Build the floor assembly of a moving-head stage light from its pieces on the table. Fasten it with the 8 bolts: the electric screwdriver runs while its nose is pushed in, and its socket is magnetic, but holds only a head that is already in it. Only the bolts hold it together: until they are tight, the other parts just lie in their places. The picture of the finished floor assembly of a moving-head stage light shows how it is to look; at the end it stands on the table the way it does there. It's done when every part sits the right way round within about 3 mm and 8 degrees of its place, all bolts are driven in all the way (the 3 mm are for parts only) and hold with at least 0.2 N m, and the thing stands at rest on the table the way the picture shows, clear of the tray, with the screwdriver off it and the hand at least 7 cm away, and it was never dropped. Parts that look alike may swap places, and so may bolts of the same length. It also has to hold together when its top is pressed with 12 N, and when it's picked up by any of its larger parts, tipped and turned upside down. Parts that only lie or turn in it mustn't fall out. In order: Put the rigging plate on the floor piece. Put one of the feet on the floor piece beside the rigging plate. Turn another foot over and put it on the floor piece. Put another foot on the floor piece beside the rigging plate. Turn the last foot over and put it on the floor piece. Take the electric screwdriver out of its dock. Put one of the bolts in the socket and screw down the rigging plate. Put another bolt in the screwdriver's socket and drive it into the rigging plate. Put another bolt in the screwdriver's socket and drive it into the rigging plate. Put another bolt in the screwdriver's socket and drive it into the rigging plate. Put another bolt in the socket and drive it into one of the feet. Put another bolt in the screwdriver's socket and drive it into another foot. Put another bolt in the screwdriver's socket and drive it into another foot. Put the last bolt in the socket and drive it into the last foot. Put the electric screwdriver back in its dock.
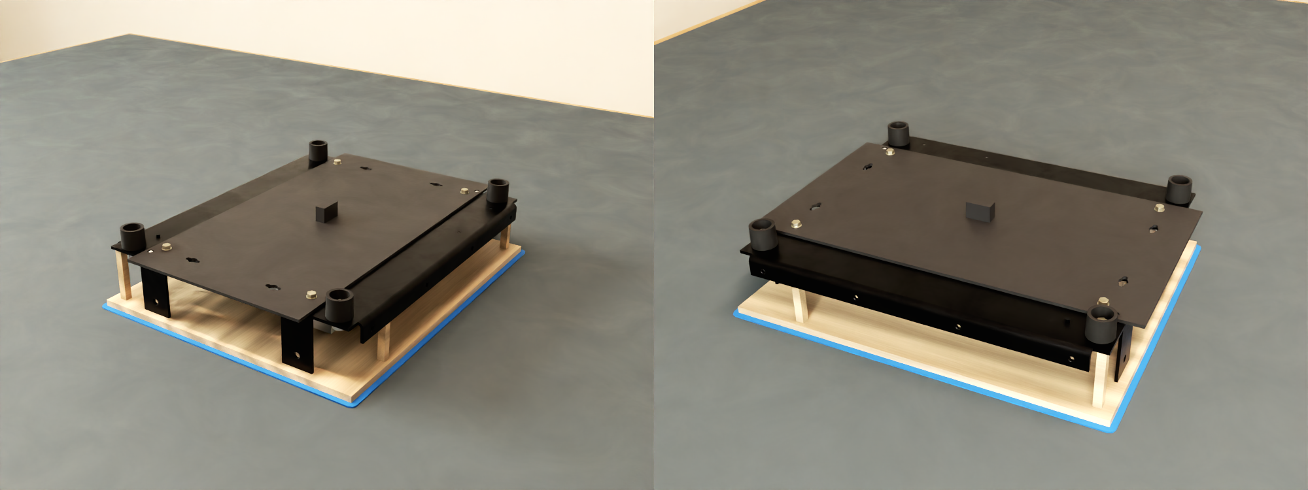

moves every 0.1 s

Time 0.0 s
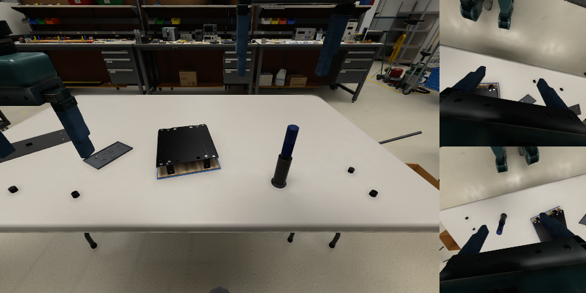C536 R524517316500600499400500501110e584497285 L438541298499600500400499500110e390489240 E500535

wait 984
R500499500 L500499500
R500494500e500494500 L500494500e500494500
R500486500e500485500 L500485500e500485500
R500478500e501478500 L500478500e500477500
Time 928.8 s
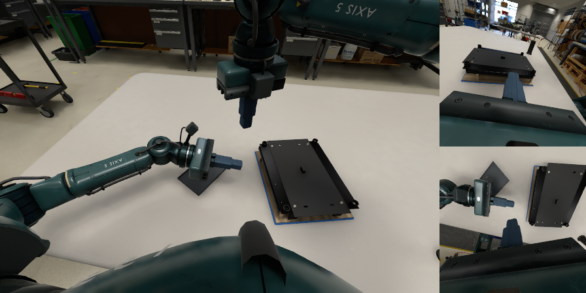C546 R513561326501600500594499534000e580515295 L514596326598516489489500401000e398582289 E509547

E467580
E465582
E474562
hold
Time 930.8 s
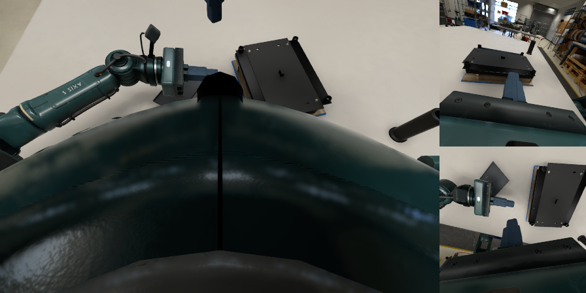C569 R497553329501600500587499550000e568507311 L498588329599516506506500400000e390574272 E500569

hold
hold
hold
hold
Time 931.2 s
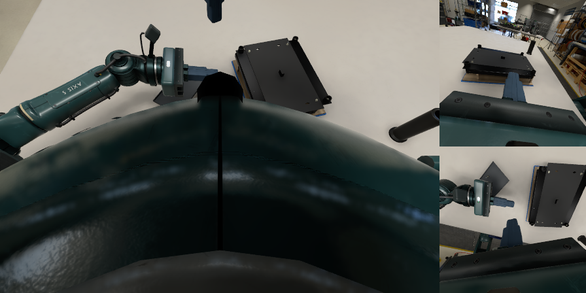C569 R497553329501600500587499550000e568507311 L498588329599516506506500400000e390574272 E500569

hold
hold
hold
hold
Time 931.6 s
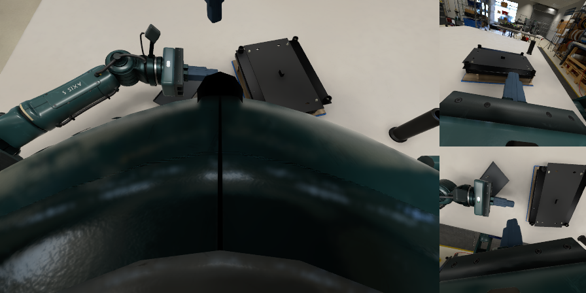C569 R497553329501600500587499550000e568507311 L498588329599516506506500400000e390574272 E500569

hold
hold
hold
hold
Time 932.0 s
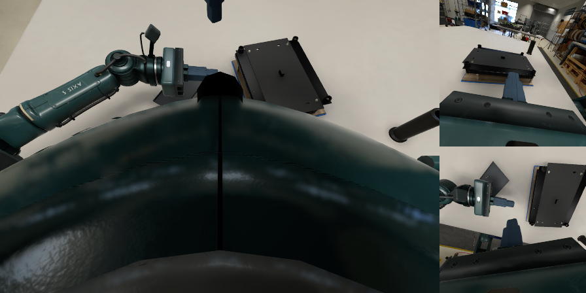C569 R497553329501600500587499550000e568507311 L498588329599516506506500400000e390574272 E500569

hold
hold
hold
hold
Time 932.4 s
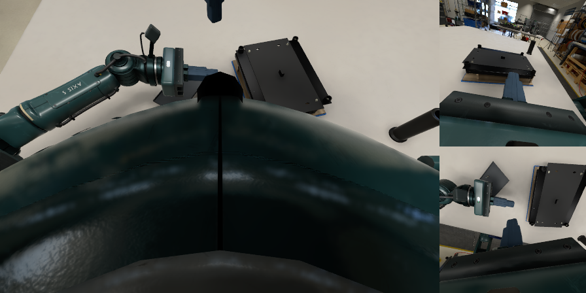C569 R497553329501600500587499550000e568507311 L498588329599516506506500400000e390574272 E500569

hold
hold
hold
hold
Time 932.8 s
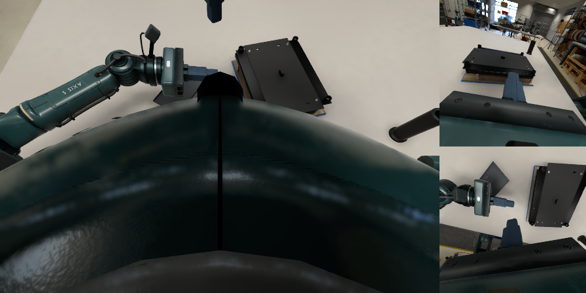C569 R497553329501600500587499550000e568507311 L498588329599516506506500400000e390574272 E500569

hold
hold
hold
hold
